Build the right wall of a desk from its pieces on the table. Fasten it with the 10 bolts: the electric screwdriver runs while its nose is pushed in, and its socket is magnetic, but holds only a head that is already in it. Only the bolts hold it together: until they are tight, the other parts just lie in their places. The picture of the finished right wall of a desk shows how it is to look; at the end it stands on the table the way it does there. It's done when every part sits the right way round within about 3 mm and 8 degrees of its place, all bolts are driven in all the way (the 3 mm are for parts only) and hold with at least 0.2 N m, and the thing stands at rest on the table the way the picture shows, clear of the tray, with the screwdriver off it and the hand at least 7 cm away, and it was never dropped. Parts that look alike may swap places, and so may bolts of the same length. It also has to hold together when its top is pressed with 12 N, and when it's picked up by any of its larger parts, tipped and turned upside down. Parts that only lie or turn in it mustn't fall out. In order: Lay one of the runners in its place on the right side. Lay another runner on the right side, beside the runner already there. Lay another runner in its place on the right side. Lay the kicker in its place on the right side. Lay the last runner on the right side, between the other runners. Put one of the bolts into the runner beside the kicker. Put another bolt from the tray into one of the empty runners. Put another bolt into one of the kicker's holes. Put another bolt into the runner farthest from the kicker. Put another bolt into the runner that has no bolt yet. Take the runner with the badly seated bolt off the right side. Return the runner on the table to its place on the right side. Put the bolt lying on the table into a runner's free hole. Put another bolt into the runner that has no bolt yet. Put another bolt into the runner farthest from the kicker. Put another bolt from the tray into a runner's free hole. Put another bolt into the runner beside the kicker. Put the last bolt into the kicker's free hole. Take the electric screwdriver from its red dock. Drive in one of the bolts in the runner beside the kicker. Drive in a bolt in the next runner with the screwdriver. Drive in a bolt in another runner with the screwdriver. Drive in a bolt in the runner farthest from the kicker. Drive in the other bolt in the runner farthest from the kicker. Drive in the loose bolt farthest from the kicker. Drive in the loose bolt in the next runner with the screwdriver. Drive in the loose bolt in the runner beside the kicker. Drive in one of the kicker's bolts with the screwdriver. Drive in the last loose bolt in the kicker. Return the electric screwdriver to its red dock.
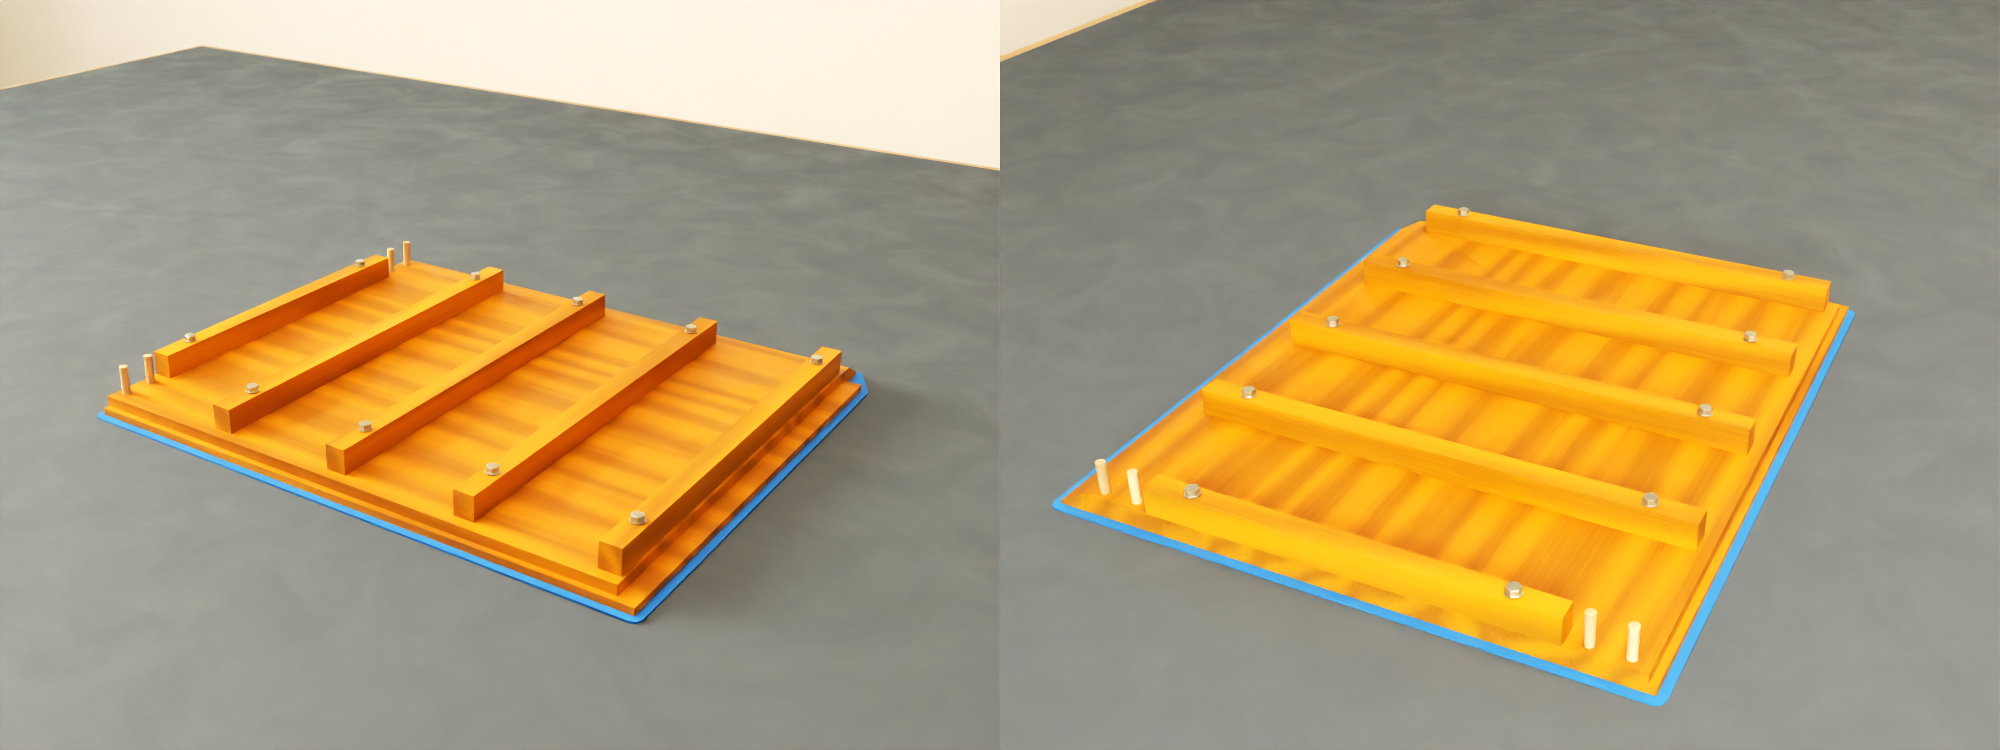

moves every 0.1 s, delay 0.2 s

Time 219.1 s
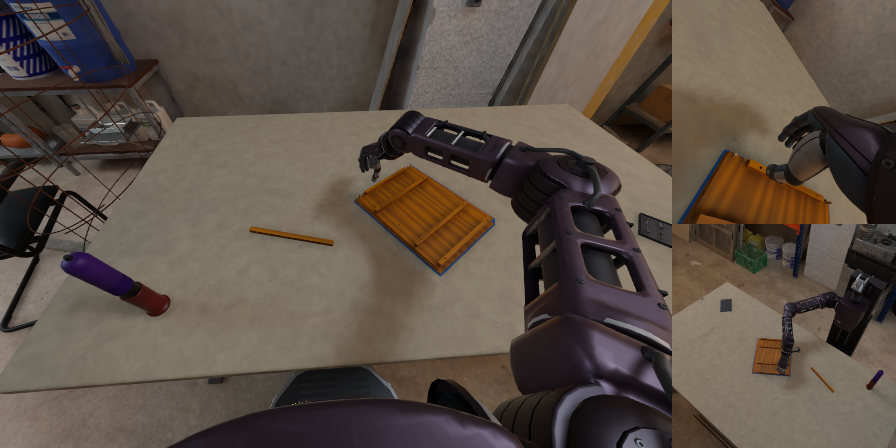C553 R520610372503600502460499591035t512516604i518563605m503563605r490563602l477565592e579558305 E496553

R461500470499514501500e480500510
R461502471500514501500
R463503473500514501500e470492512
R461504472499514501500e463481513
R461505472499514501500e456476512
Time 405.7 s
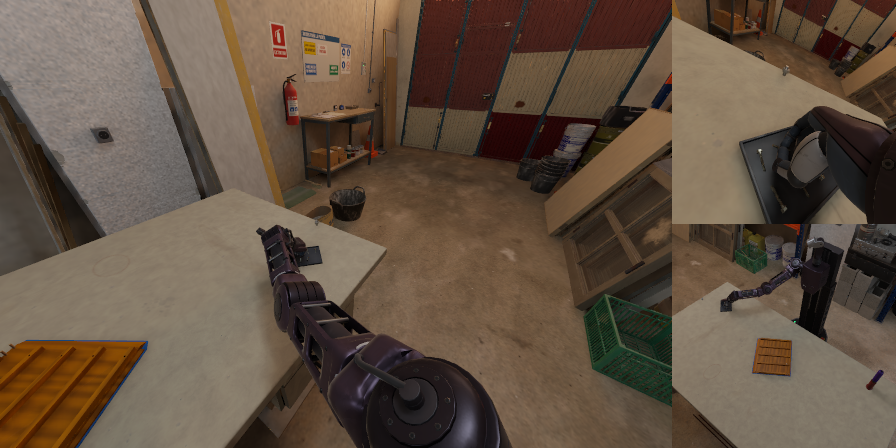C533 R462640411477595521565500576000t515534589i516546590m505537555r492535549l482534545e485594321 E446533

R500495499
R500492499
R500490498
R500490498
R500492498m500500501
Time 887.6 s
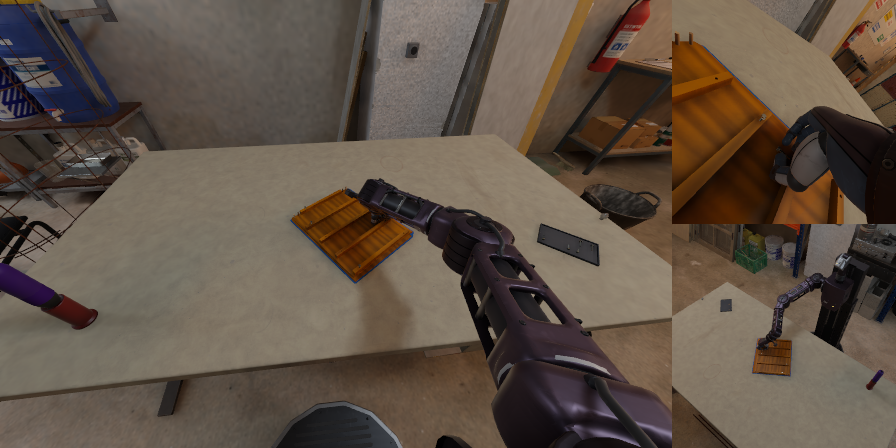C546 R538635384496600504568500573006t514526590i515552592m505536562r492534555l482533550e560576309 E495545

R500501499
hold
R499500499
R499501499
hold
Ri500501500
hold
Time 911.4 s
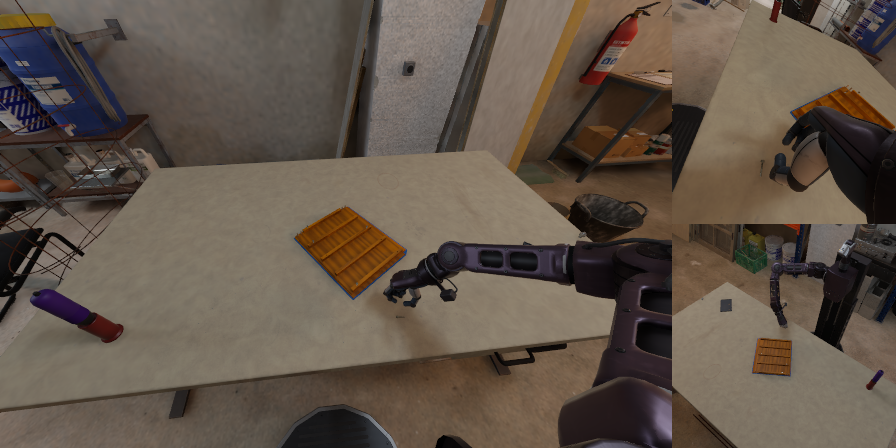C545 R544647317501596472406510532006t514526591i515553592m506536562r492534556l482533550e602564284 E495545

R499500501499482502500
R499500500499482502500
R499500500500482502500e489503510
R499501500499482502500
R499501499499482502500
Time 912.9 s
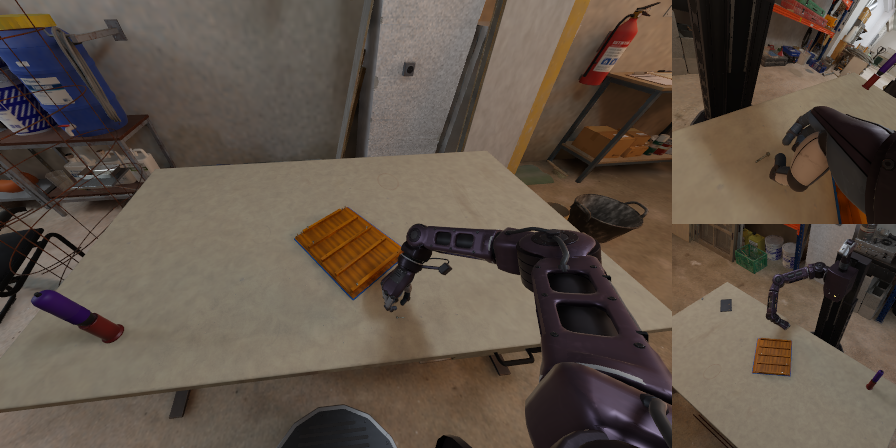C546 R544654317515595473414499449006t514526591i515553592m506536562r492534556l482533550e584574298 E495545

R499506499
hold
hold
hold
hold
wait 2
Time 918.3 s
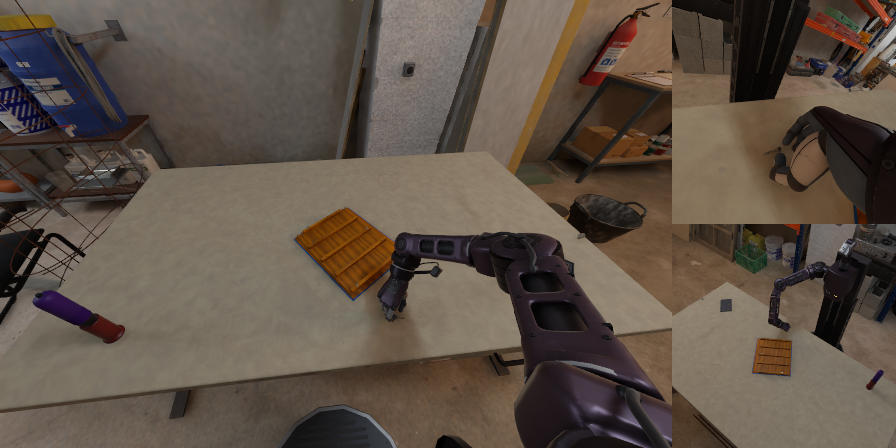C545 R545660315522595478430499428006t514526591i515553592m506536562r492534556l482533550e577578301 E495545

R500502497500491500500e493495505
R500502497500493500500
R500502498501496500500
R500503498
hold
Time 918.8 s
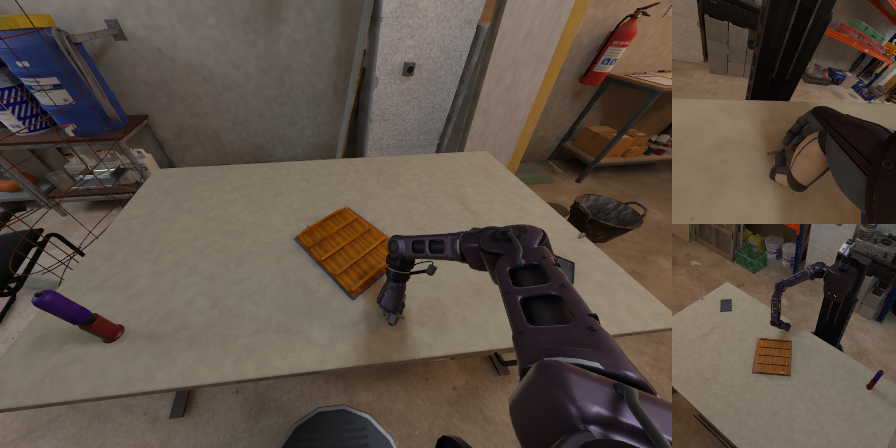C546 R545661314525595482441500419006t514526591i515553592m506536562r492534556l482533550e574576303 E495545

R500501499
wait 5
R499500499
hold
R499500499
R499501499
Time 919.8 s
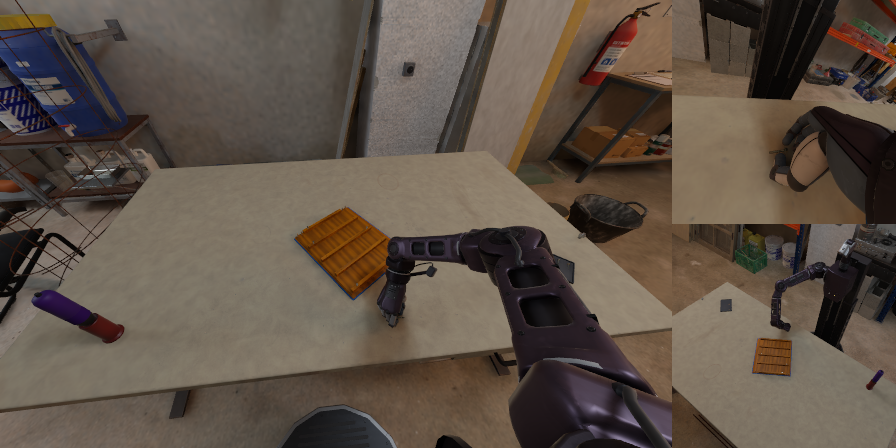C545 R545662313525595482441500419006t514526591i515553592m506536562r492534556l482533550e574577303 E495545

hold
Rt500501500i500498500
Rt500502499i500497499r500500499
Rt501505498i501495498m500500497r500500497l500500498
Rl501500498
Rt500504499
R499500500i500498500m500500497r500500498l501500498
Rr500500498l500500498
R500501499t500501500m500500497r500500498
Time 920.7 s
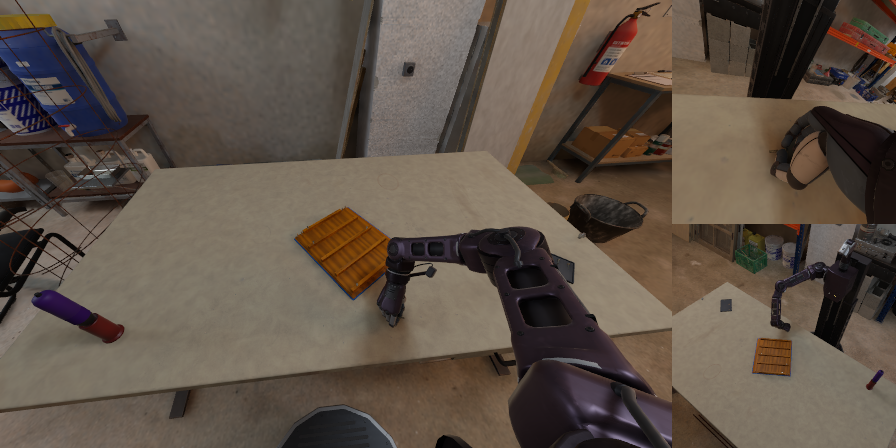C545 R545663313525595482441500419000t515531589i516548590m506536559r492534553l483533548e574577303 E495545

Rt500502500i500498499m500500498r500500498l500500498
Rm500501498l500501499
R500500499r499501499l500501499
hold
Ri500497499l500501499
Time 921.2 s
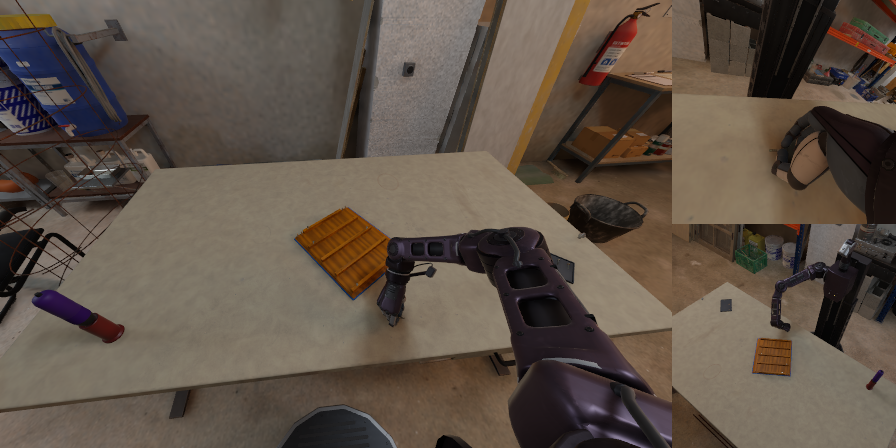C545 R545663314525595482441500419000t515531588i516548590m506537555r492534550l482533545e574577303 E495545

Rt501502500r500501499
Ri501496499m500500499l500501499
Ri501497499r500501498l500500499
Rr500501499
Ri500499500e507519488
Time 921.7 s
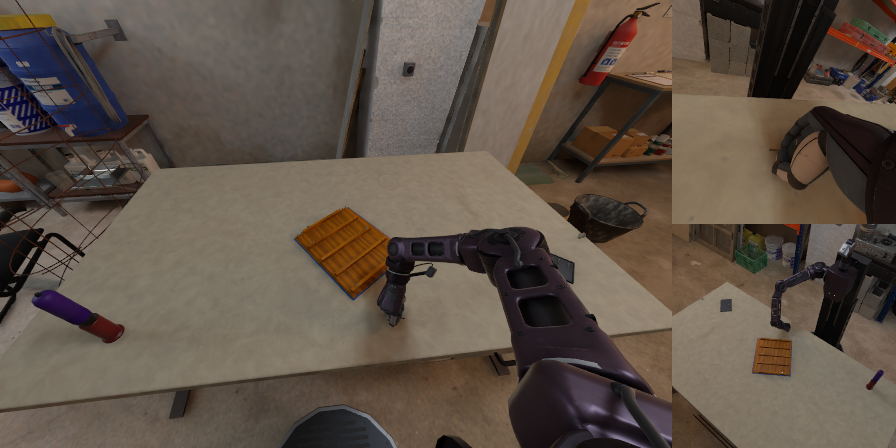C545 R545663314525595482441500419000t515532589i516547590m506537554r492535549l482535544e574577303 E495545

R499500499i500498500
R502498499500500499500t500502500
R499494499e502493503
R498490499m500500501l500500501
R499489500t500502500r500500501e503489503
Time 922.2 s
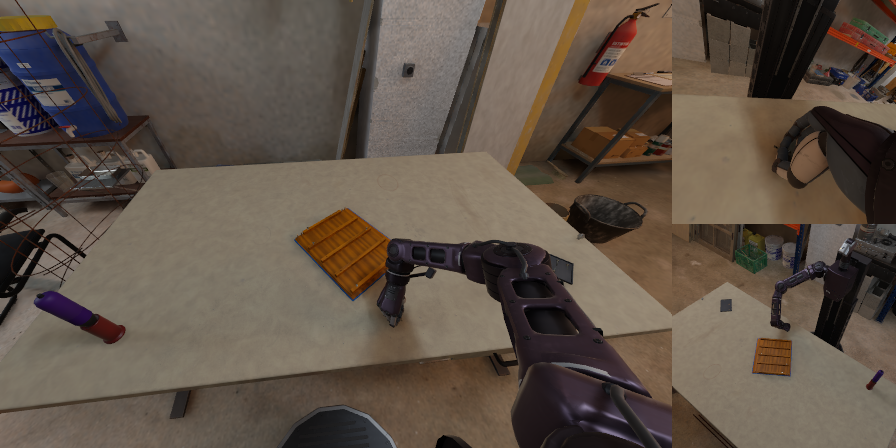C545 R546663313525595482442500419000t515533589i516545590m506537554r492536548l482535544e576582300 E495545

R500489500
R500492499i500498500
Rm500500501
R499499499i500498499
Rt500502499i500498499r500499501
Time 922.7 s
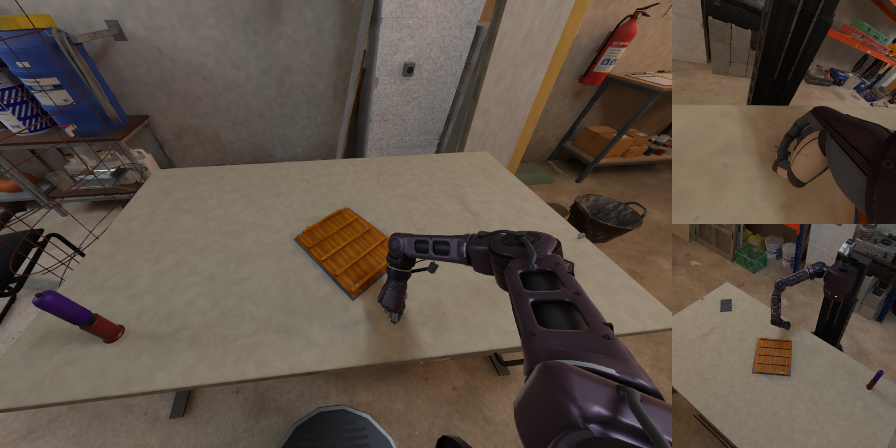C545 R546658313525595482442500419000t515534590i516545591m506537555r492536549l482535545e578577301 E495545

hold
hold
hold
hold
hold
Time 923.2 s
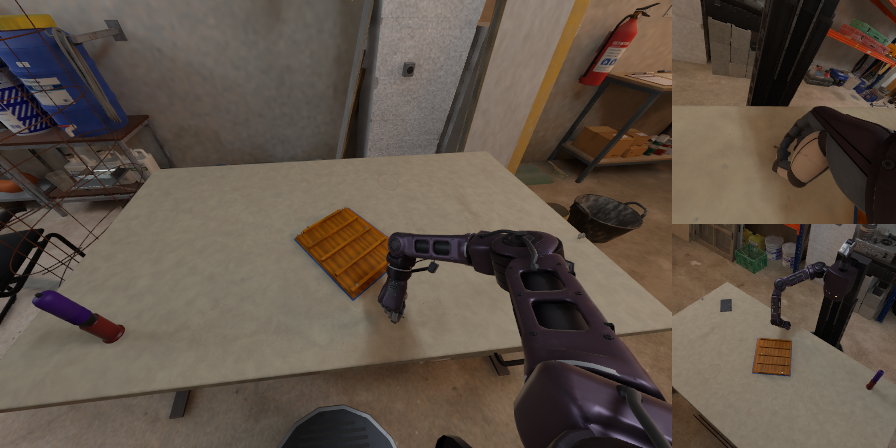C545 R546658313525595482442500419000t515534590i516545591m506537556r492535550l482534545e578577301 E495545

hold
hold
Rl501499501
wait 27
Re499497502
R499496499
R499491500e501491502
R498486502501501501500e502485503
R496482504501502502500e502481504
R492481509503504503500
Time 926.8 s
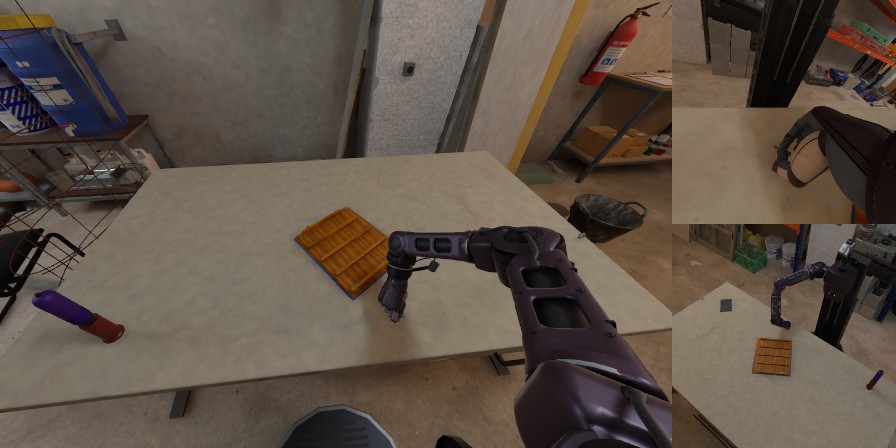C546 R545656314525595482442500419000t515534590i516545591m506537556r492535550l482534545e578573302 E495545

R487482516505507504500e501486503
R483485522507510505500
R480489526509511507500
R478492529511511507500
R478493531511512507500
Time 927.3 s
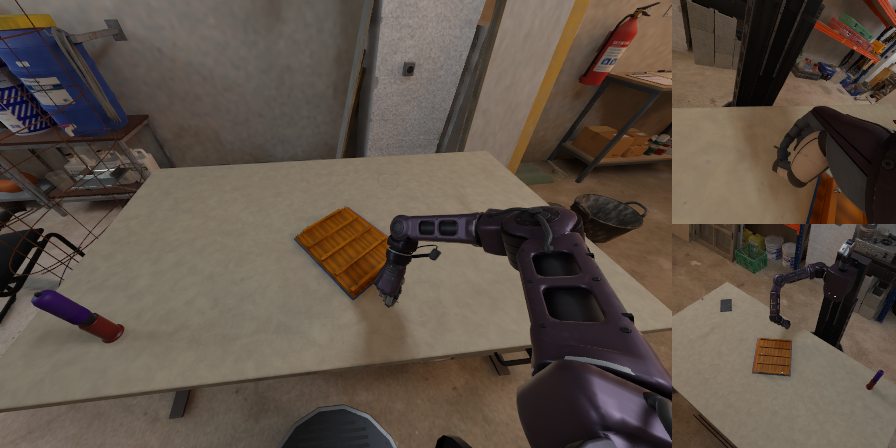C546 R539646322516598488432502427000t515534590i516545591m506537556r492535550l482534545e578566304 E495545

R477492528512512506500
R477490523512512506500
R479486517513512506500
R481484512514511505500
R482482508513510504500
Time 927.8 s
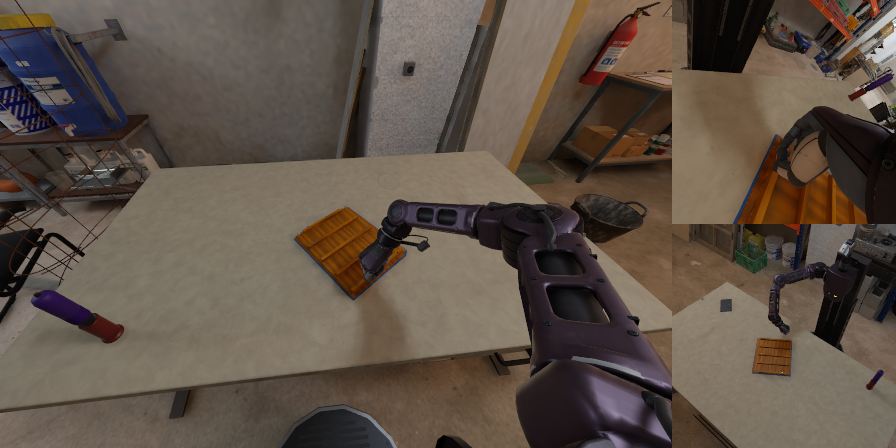C546 R527642338504600507417507445000t515534590i516545591m506537556r492535550l482534545e579565303 E495545

R482481505513511504500
R483481504514511504500e508481496
R484481505514510503500
R483482505514510502500
R482484504513509501500
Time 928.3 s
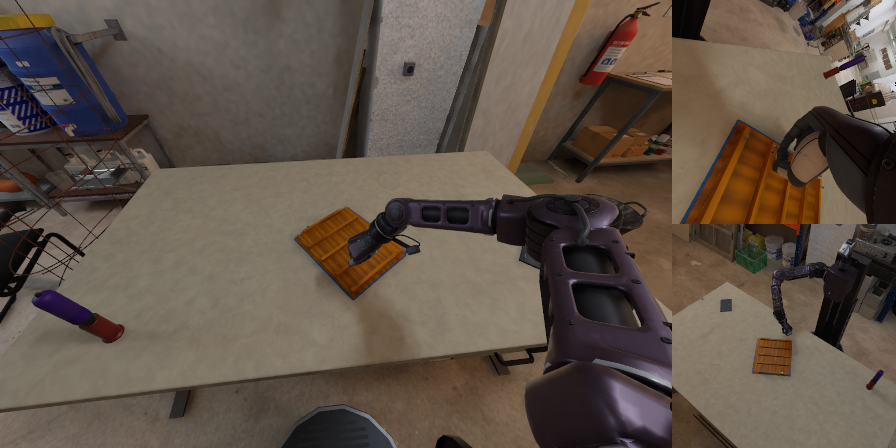C546 R517634344501595532407513465000t515534590i516545591m506537556r492535550l482534545e582558302 E495545

R482483503512508501500e493481503
R485486501510507501500e497492501
R489489501507506500500
R493492501505504500500
R496497500503502500500
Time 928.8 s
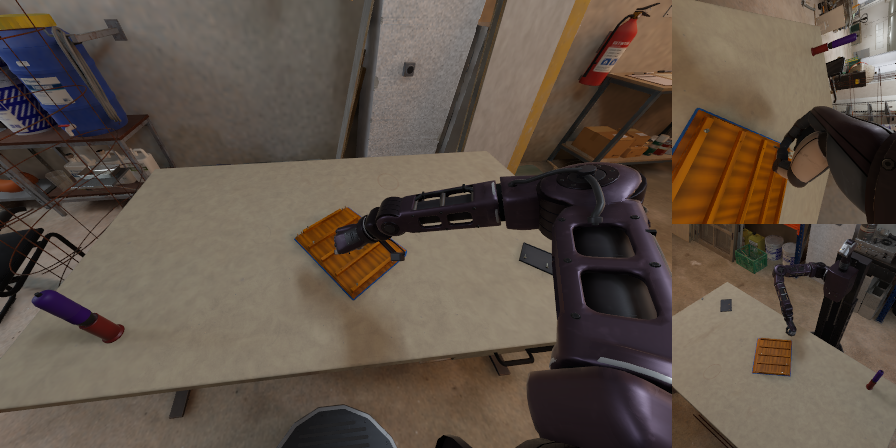C545 R509624347506586551403517484000t515534590i516545591m506537556r492535550l482534545e580549303 E495545

hold
R499499499
hold
hold
R499501499
R499506499
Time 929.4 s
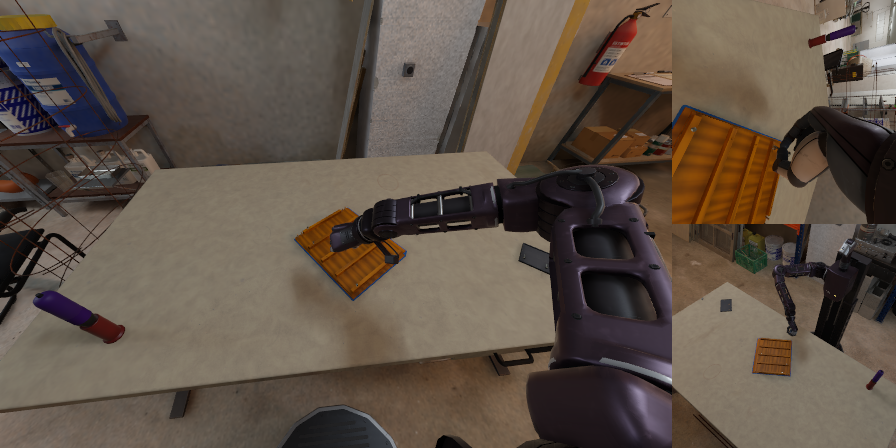C545 R508623347507584553403517486000t515534590i516545591m506537556r492535550l482534545e580550303 E495545

R499514499
R499522499e501523499
R499527500
R500527500e501529498
R499524499
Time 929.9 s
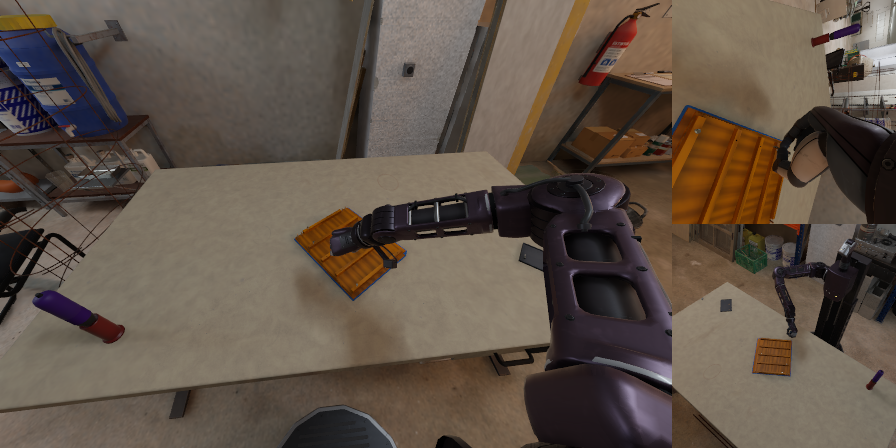C545 R508628347507584553403517486000t515534590i516545591m506537556r492535550l482534545e580556304 E495545

R500520498e501521499
R500512499
hold
hold
hold
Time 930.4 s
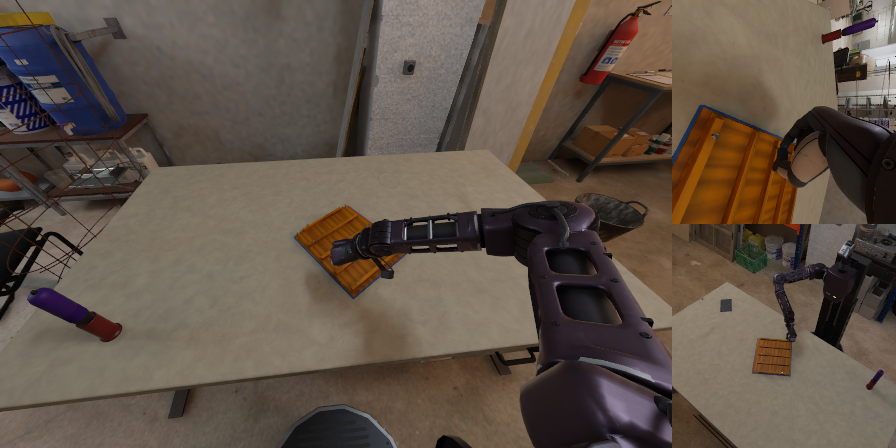C546 R508637347507584553403517486000t515534590i516545591m506537556r492535550l482534545e580563303 E495546

hold
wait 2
R498500499501500500500
R497500501502501501500
R496500503504503501500
R494501506507505501500
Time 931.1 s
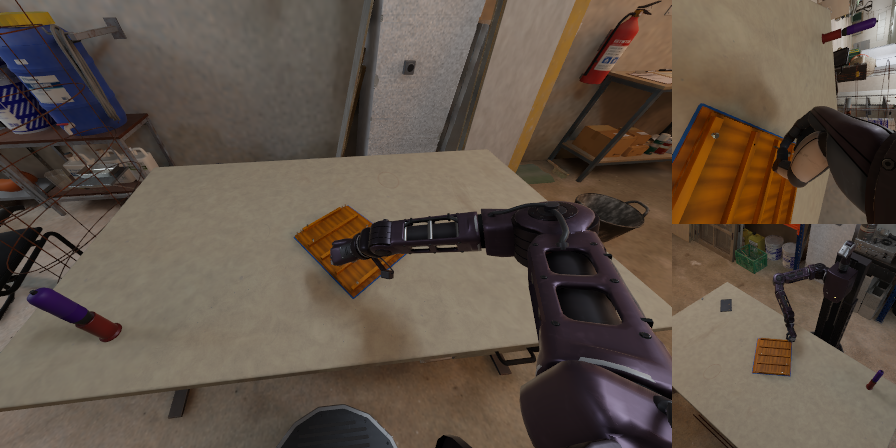C545 R508638347507584554402517486000t515534590i516545591m506537556r492535550l482534545e580564303 E495545

R493503508510506502500
R492503511512508503500
R491504512513509502500
R489504512514510501500
R488504513514510501500
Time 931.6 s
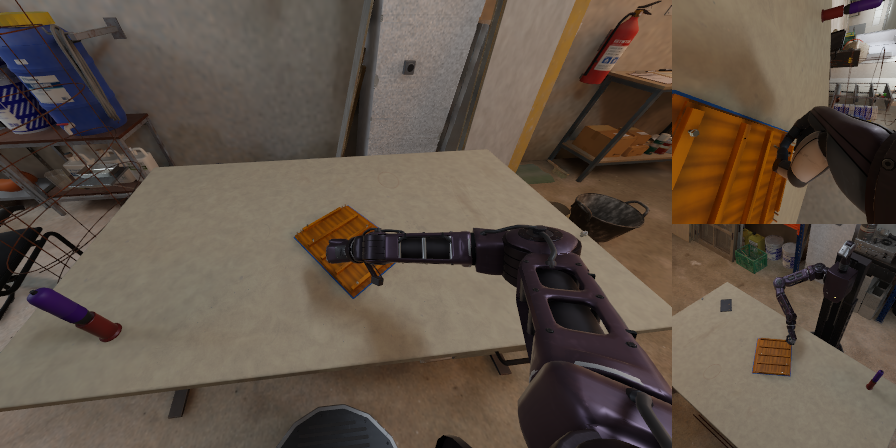C545 R505639353512573567401515502000t515534590i516545591m506537556r492535550l482534545e579577300 E495545

R488503513515510501500
R488503512515510500500
R488503511514510500500
R488503511514510500500
R488503510514509500500
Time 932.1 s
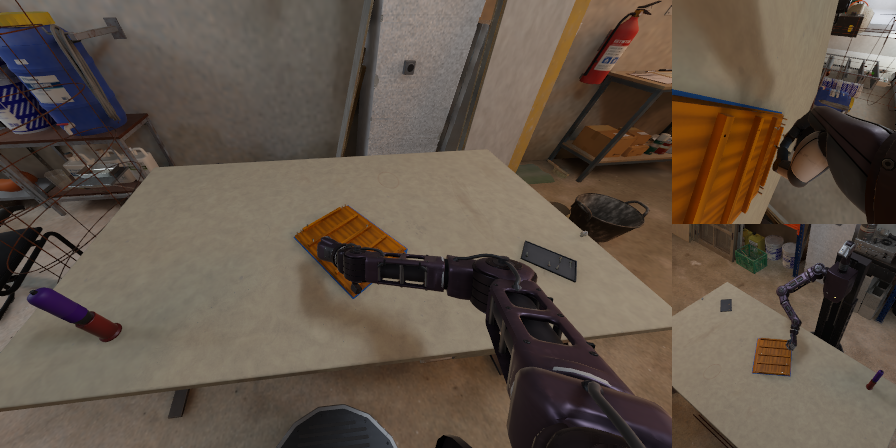C545 R499640361525555580403511524000t515534590i516545591m506537556r492535550l482534545e570593297 E495545

R489504507512508499500
R491504505510507499500
R493504503508505500500
R496504501505503500500
R497503499
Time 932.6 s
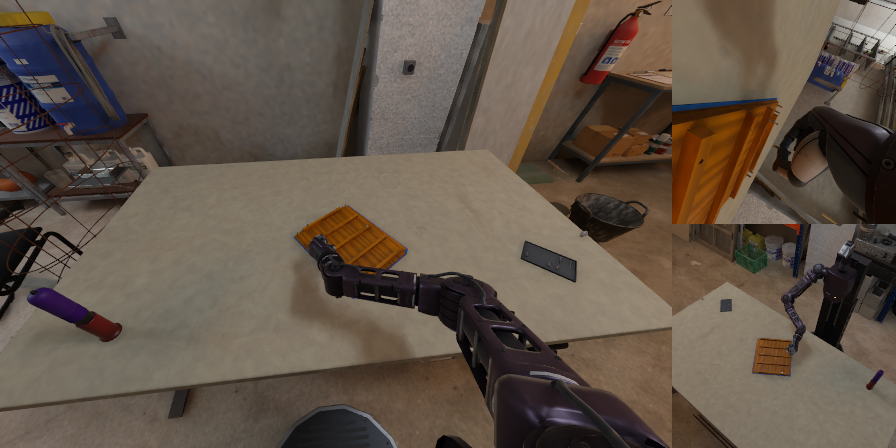C545 R495642365537538584408505539000t515534590i516545591m506537556r492535550l482534545e560603295 E495545

R498502499501501499500
R499500499
hold
hold
hold
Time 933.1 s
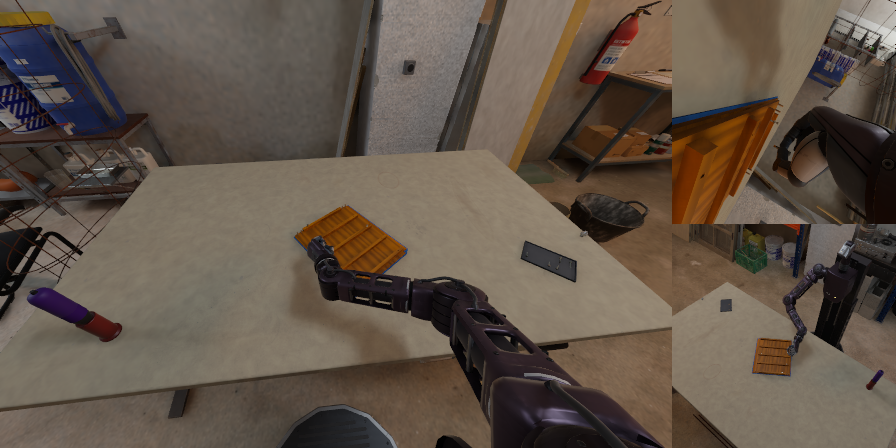C545 R495643365539536585409505540000t515534590i516545591m506537556r492535550l482534545e558604294 E495545

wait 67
Ri500498499
hold
hold
hold
hold
hold
hold
hold
hold
R499501499501500501500
R499504499502500502500
R500506499502500502500
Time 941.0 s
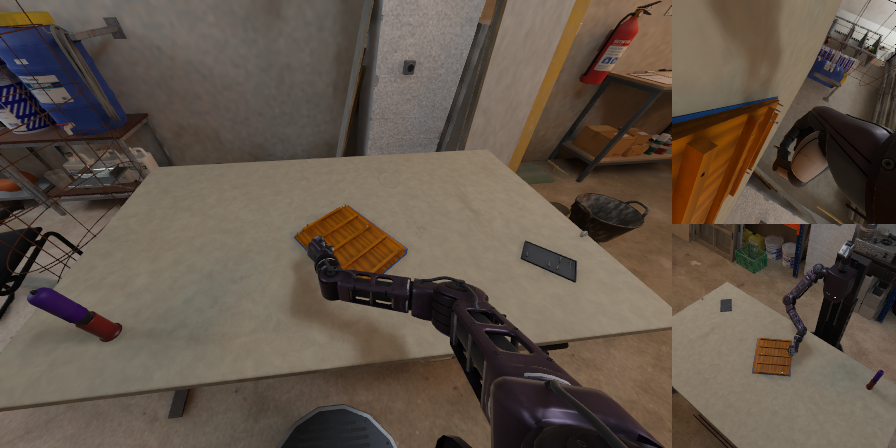C545 R495643365539536585409504540000t515534590i516544591m506537556r492535550l482534545e558604294 E495545

R500505499502499501500
R499502499502499501500
hold
R499500500
hold
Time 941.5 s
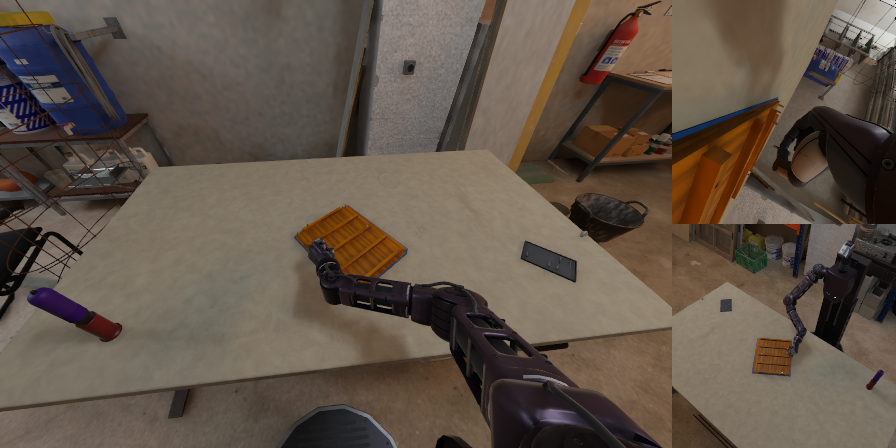C545 R495645365537534586408500540000t515534590i516544591m506537556r492535550l482534545e558606292 E495545

hold
Re499507494
hold
hold
hold
hold
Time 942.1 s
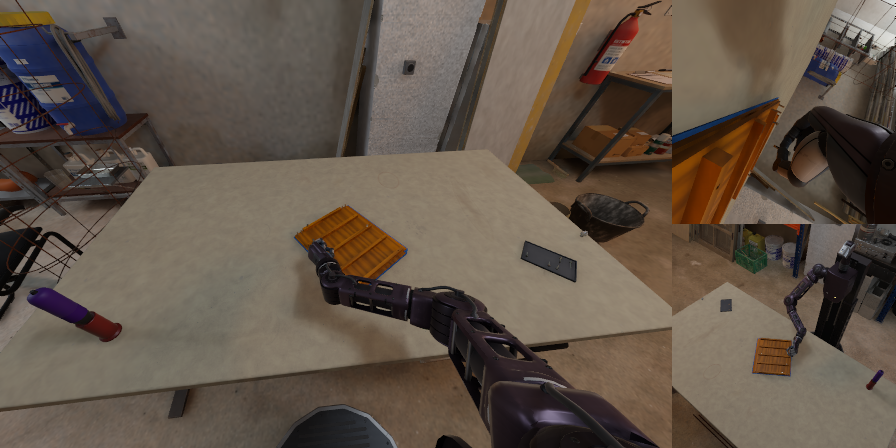C545 R495645365537534586408500540000t515534590i516544591m506537556r492535550l482534545e558608291 E495545

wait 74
Rt499502500
hold
hold
Rt500502499i500497498
Ri501497498
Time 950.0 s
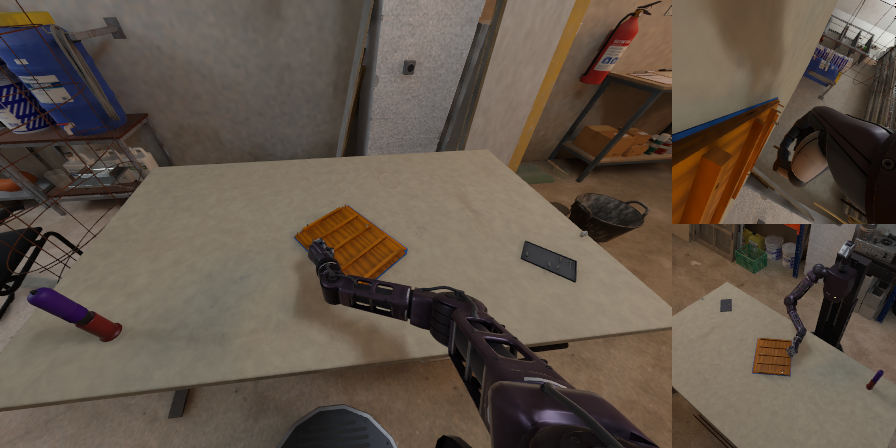C545 R495645365537534586408500540000t514535590i516545591m506537556r492535550l482534545e558608291 E495545

hold
R500501499t501502499i501497499
R500506499
R500509499
R499509499
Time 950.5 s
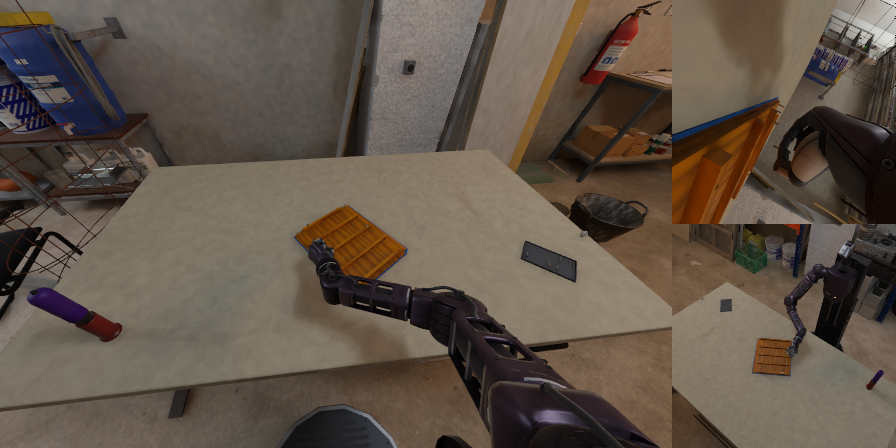C545 R495646365537534586408500540000t514535590i516544592m506537556r492535550l482534545e558608291 E495545

R499507499
R499504499
R499502500
hold
hold
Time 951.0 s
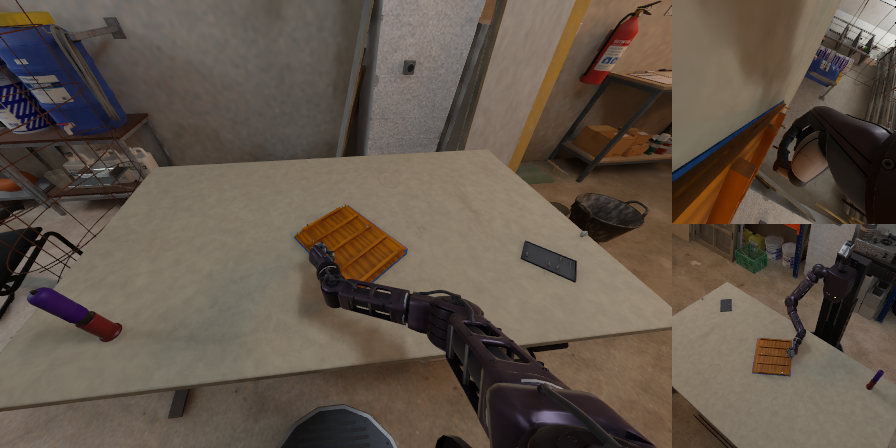C545 R495650365537534586408500540000t515534590i517544592m506537556r492535550l482534545e556609290 E495545

R499499499
hold
Re498512488
hold
hold
hold
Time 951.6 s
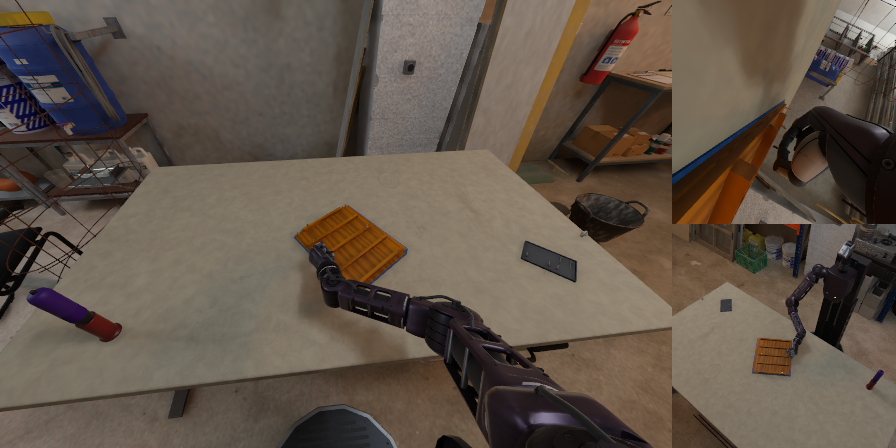C545 R495650365537535586408500540000t515534590i517544592m506537556r492535550l482534545e556612287 E495545

hold
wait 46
R498501500
hold
hold
hold
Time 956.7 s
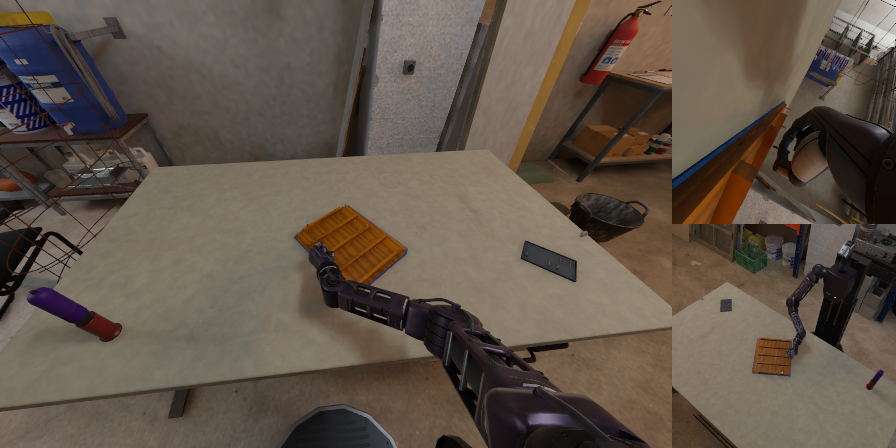C545 R495650366537534586408500540000t515534590i517544592m506537556r492535550l482534545e555612287 E495545

R500501499
Rt500501499i500499499
R499501499t500499500i500501500
Rt500497500i500503500
Rt500495500i500505500
Rt500494500i499507500m500500502r500500502l500500502
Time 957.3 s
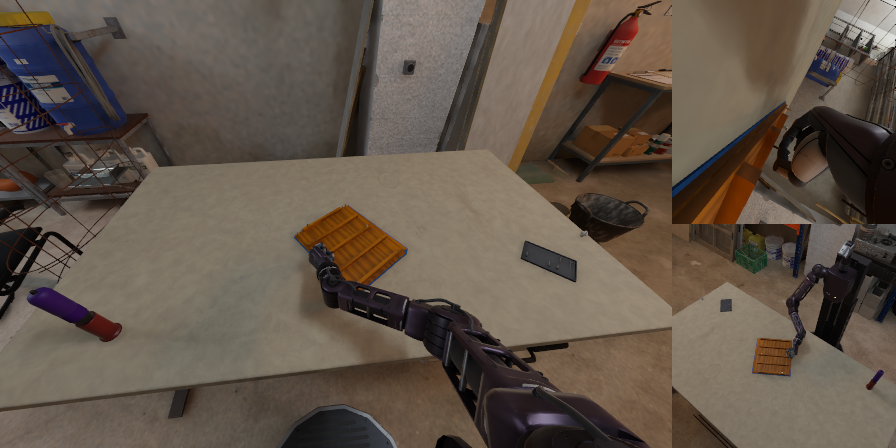C545 R495650365537534586408500540000t515534590i516545592m506537556r492535550l482534545e555613286 E495545

Rt500495500m500499504r500499503l500499503
Rm500500505r500499504l500499503
Ri499501500m500499504l500500502
Rr500500502l500500502
Rm500500502
